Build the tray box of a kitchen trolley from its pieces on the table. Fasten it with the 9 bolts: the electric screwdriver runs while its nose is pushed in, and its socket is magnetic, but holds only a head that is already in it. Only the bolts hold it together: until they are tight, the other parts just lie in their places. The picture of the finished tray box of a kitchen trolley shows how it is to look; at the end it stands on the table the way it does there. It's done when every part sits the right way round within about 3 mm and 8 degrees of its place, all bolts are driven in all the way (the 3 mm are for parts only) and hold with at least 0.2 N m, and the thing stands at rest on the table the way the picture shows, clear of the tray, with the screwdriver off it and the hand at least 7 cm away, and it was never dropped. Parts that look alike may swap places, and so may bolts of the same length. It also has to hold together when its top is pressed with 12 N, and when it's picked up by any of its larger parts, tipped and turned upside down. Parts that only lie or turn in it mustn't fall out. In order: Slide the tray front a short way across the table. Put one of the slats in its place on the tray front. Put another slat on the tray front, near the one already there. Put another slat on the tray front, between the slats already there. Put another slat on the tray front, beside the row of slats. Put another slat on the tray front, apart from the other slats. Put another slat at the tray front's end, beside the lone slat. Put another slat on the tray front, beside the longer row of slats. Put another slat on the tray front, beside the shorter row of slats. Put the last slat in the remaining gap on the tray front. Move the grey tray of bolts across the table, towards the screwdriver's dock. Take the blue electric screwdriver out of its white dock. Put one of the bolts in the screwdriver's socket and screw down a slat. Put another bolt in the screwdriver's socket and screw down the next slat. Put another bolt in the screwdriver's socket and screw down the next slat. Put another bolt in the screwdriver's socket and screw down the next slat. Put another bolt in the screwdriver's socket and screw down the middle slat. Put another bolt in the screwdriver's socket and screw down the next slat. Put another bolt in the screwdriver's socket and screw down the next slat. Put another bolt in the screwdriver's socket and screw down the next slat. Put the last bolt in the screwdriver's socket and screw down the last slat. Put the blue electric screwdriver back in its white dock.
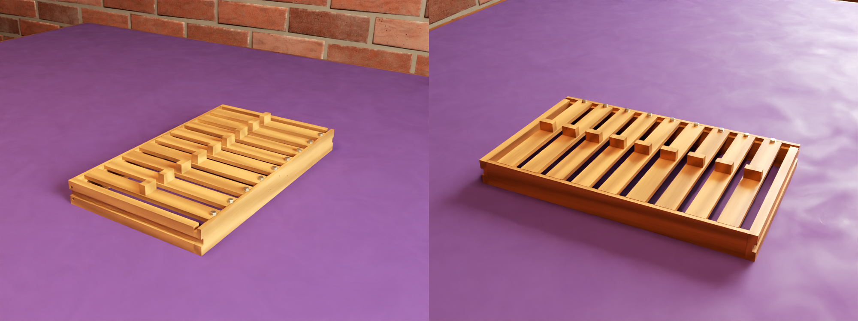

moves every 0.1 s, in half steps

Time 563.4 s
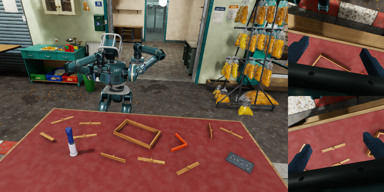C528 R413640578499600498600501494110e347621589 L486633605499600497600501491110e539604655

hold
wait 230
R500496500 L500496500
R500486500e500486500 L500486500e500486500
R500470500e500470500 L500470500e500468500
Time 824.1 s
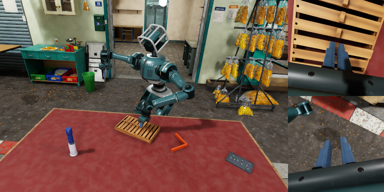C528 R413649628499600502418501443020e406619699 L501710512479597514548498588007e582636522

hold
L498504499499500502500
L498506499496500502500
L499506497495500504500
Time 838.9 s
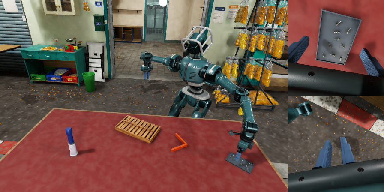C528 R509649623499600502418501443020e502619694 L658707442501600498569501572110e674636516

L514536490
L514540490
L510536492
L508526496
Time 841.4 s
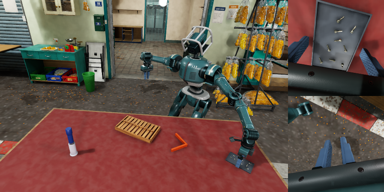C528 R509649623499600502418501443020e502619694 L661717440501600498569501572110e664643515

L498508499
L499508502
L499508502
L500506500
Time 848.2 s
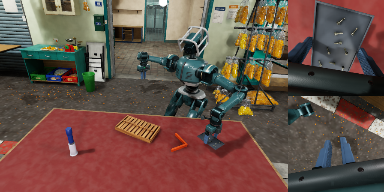C528 R500649623499600503418501442020e492620693 L616699466501600498584500554096e670631518

B522477503
B524474503
B526472503
B528470504
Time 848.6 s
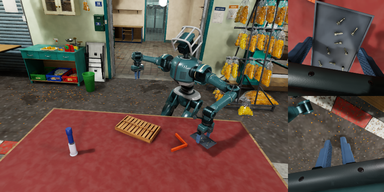C528 R485649623499600503419501442020e477620694 L603699467501600498584500554096e657631520

B530468504
B532466505
B534465505
B535463505
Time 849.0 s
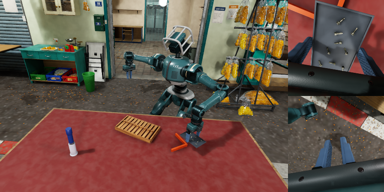C528 R466649623499600503420501441020e457620693 L586698469501600498583500556096e639631522

B536462505
B536461505
B537461505
B538461505
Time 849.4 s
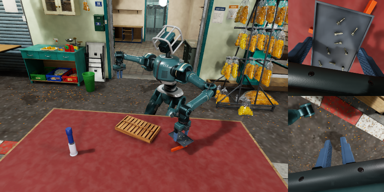C528 R443649622499600503420501439020e433620693 L565699470501600498582500557096e618631524

B538461505
B537460505
B536460505
B536462505
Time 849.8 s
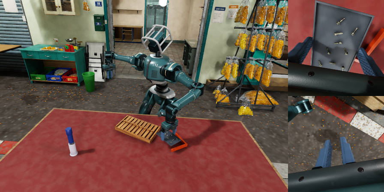C528 R420649622499600503421501438020e409620692 L545699471501600498581500558096e596631526

B536463505
B535464505
B533465505
B531467504
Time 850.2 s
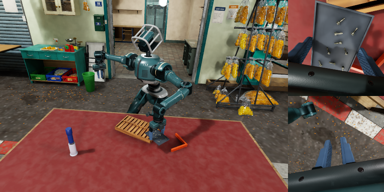C528 R399649620499600503422501437020e386620690 L525699472501600498581500559096e576631527

B529469504
B527471504
B526473504
B523475503
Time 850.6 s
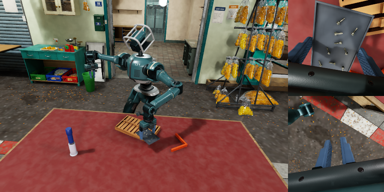C528 R381649619499600502423501436020e368620689 L510698472501600498580500560096e560631528

B521478503
B518481502
B515484502
B512487502
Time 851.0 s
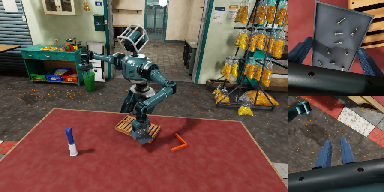C528 R370649618499600503424501436020e357620688 L500699472501600498579500561096e549631529

B510490502
B507493501
B504496500
hold
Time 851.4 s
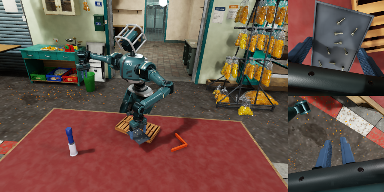C528 R365649618499600503424501435020e352620687 L496699472501600498579500561096e545631529

hold
hold
hold
hold
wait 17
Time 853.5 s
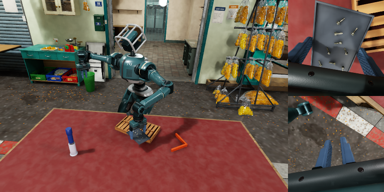C528 R366649618499600502424501435020e352620687 L496699472501600498579500561096e545631529

hold
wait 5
L495494504
L487494508500502500500
L473494518500506500500
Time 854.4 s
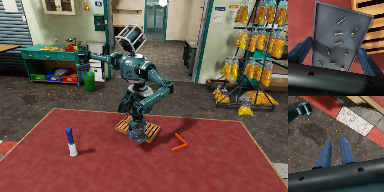C528 R366649618499600502424501435020e352620687 L494699473501600498580500560096e545631529

L461494525500508500500
L451494532500510500500
L446494536500510500500
L442496538500512500500
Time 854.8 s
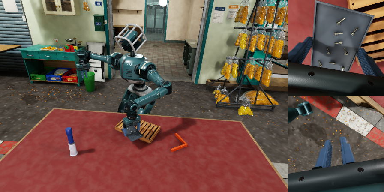C528 R365649618499600502424501435020e352620687 L483699480501600498584500554096e542632528

L442496538500512500500
L442496538500510500500
L444494537500510500500
L444496537499512502500
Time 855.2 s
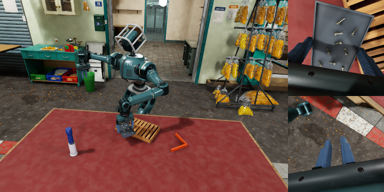C528 R365649618499600502424501435020e352620687 L471699488501600498588500547096e536633525

L444496537499512502500
L444496537500512500500e463496490
L442496535500510500500
L444494537500510500500
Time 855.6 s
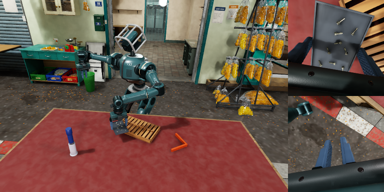C528 R365649618499600502424501435020e352620687 L458700495501600497592500540096e529633523

L445494538500512500500
L444494537500512500500
L442496535500510500500
L442496535500510500500
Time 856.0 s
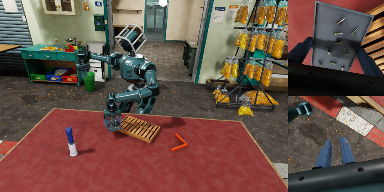C528 R365649618499600502424501435020e352620687 L446700503501600497595500532096e519634522

L444494537499512502500
L445494538499512502500
L444496539500512500500
L442496538500510500500
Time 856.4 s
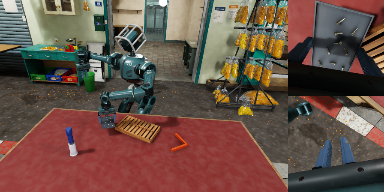C528 R365649618499600502424501435020e352620687 L433701511501600497597500524096e509635522

L442494538500510500500e446496504
L444494537500512500500
L443494534499512502500
L443494534499512502500
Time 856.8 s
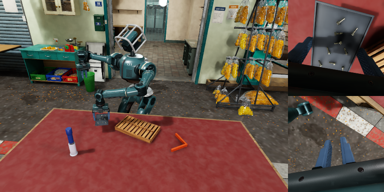C528 R365649618499600502424501435020e352620687 L421701519500600497599501516096e497635523

L443496534500510500500
L444496537500510500500
L444494537500510500500
L444494537500512500500
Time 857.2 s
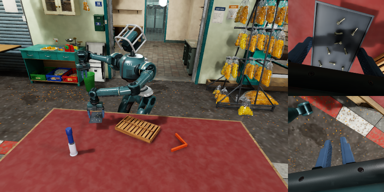C528 R365649618499600502424501435020e352620687 L408701526500600497600500508096e484636527

L444496537499512502500
L442498538499512502500
L442496538500510500500
L445496538500510500500
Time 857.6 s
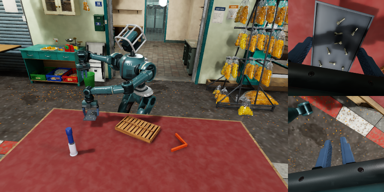C528 R365649618499600502424501435020e352620687 L396702534500600497600500499096e472637533

L449500536499510502500
L456508533499510502500
L461518529500510500500
L468524522
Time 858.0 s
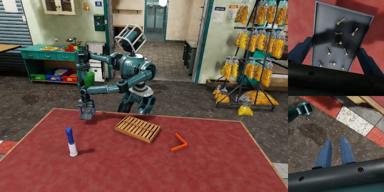C528 R365649618499600502424501435020e352620687 L386706541500600497600500492096e462639541

L477530516500504500500
L487530508
L495528504
L500524500
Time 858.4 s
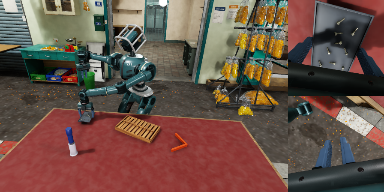C528 R365649618499600502424501435020e352620687 L384714543500600497600500491096e458643545

L500520500
L500512500
L499506502
hold
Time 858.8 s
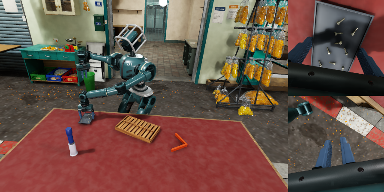C528 R365649618499600502424501435020e352620687 L383717543500600497600500491096e458645546

L500496500
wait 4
L500496500
L500498500
L500500500
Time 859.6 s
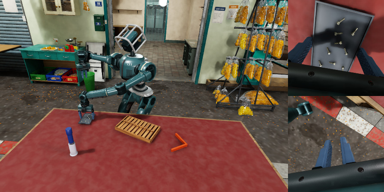C528 R365649618499600502424501435020e352620687 L383718543500600497600500491096e457646547

L499500502
L499500502
L499498502
L500498500
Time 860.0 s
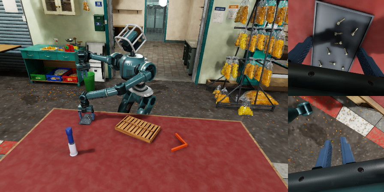C528 R365649618499600502424501435020e352620687 L383719543500600497600500491096e457646547

L500500500
L501502498
L501504498
L501506498
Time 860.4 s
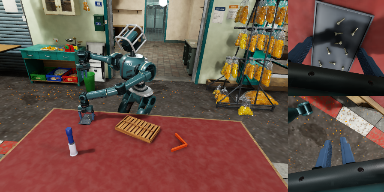C528 R366649618499600502424501435020e352620687 L383719543500600497600500491096e457647548

L500494500
hold
hold
hold
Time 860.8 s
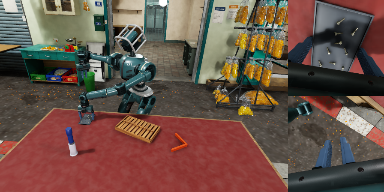C528 R365649618499600502424501435020e352620687 L383719543500600497600500491096e457647547

hold
hold
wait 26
L500500500500500500514
hold
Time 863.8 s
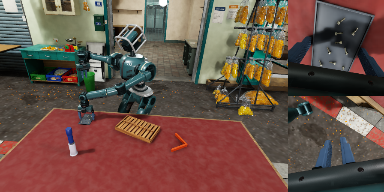C528 R365649618499600502424501435020e352620687 L383719543499600497600500491105e457646548

L503502499
L503504499
L501502498
L500492500
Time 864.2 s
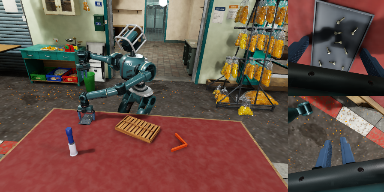C528 R366649618499600502424501435020e352620687 L383719542500600497600500491110e457647547

L499480502
L500460500
L500442500
L498428499
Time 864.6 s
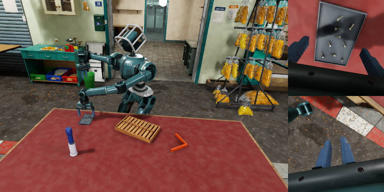C528 R365649618499600502424501435020e352620687 L383709543500600497600500491110e458642545

L500428500
L499444502
L501464503
L500484500
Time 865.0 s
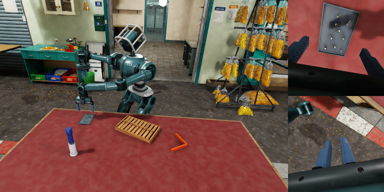C528 R365649618499600502424501435020e352620687 L383699543499600497600500491110e458636544

L500496500
L500500500
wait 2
B501499498
B506494492
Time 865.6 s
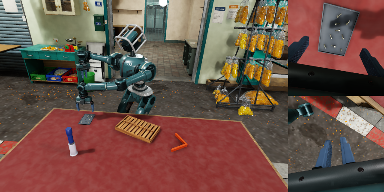C528 R365649618499600502424501435020e352620688 L383699543500600497600500491110e458636544

B513486482
B520478472
B525472464
B529469460
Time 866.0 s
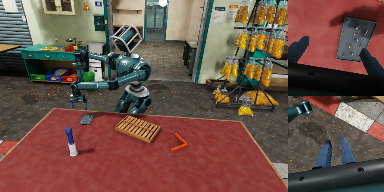C528 R352649627499600503419501441020e344620697 L364699551499600497599500483110e439636546

B530467459
B529468460
B525472463
B520478470
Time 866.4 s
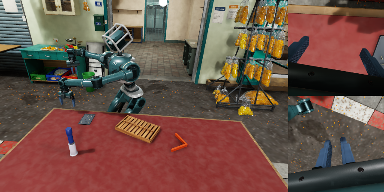C528 R332649643500600502413501451020e332620714 L334699566499600497596500471110e409636552

B514485480
B507493491
B507495492
B515490481
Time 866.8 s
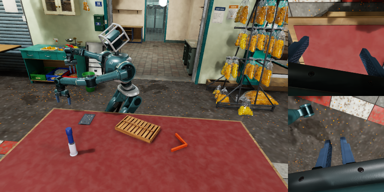C528 R326649649499600503411501455020e329620720 L325698572499600497595500467110e398636555

B529480465
B539472452
B544469446
B544469446
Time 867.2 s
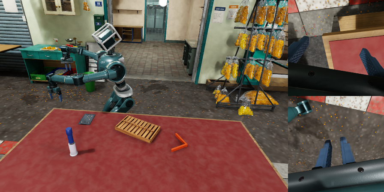C528 R308649665500600503406501467020e321620735 L297699588499600498590500456110e368636562

B539473453
B529480464
B516489480
hold
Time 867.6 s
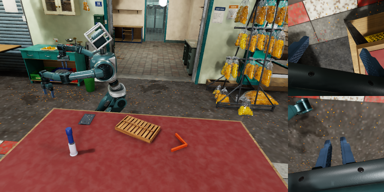C528 R294649681501600502402501478020e315620748 L275699606499600498584500446110e343636572

hold
hold
hold
hold
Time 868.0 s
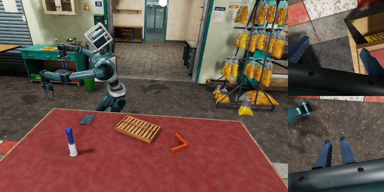C528 R295649680500600503403501478020e315620748 L276699605499600498584500446110e344636571

hold
hold
hold
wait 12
L501500498500500500460
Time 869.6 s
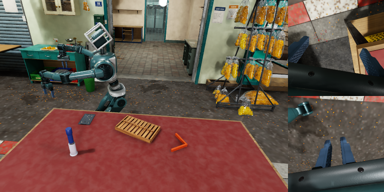C528 R295649680500600503403501478020e315620748 L276699605498600498584500446108e343636571

L507496490500494500460
L515494479500488500460
L530490460500478500467
L544486443500470500500
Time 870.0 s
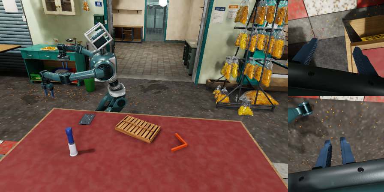C528 R295649680500600503403501478020e315620748 L281697599499600497590500457072e346635565

L553482430500462500500
L556482422500458500500
L557482420501456498500
L558480421501456498500
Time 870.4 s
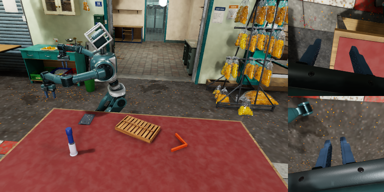C528 R295649680500600503403501478020e315620748 L294693582499600497599501486062e357633547

L558478421500456500500
L560478420500456500500
L558480418501456498500
L559482417499456497500
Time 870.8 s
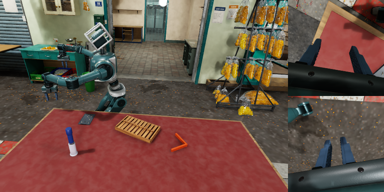C528 R295649680500600503403501478020e315620748 L307688564500600498598501519062e372631533

L557482420498456499500
L557480423500456500500
L557480423501458498500
L557480420501458498500
